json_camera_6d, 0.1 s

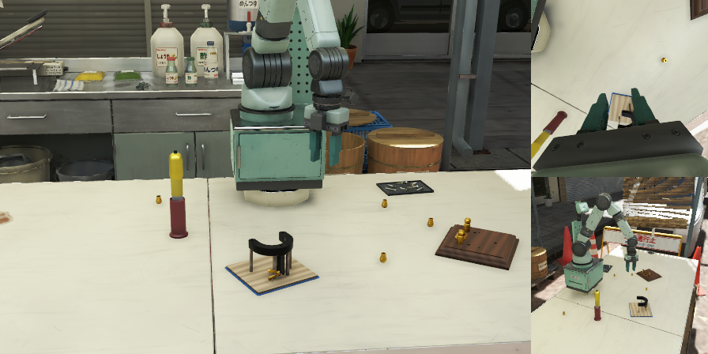R 140 -46 1581, -1 94 33, 81 20 -56, 42. Camera 707, 1 -94 -33
{"arm": {"position": [0.140, -0.046, 1.581], "rotation": [0.591, -0.260, 0.763, 0.806, 0.205, -0.555], "gripper": 0.042}}

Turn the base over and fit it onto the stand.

{"arm": {"position": [0.187, -0.030, 1.591], "rotation": [0.646, -0.245, 0.723, 0.763, 0.223, -0.607], "gripper": 0.042}}
